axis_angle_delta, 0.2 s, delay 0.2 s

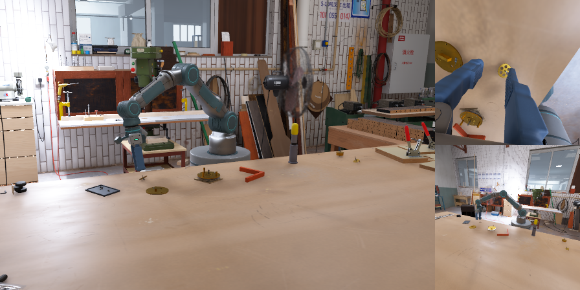R 381 -554 58, 12 11 -99, -99 6 -11, 46. Base. Camera 2068 -943 534, -89 40 -22, 41 91 1

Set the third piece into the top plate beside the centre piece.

position: -0.3 1.3 0.1; rotation: 0.51 -0.20 -0.83 28.9
base: 0.0 0.0 0.0
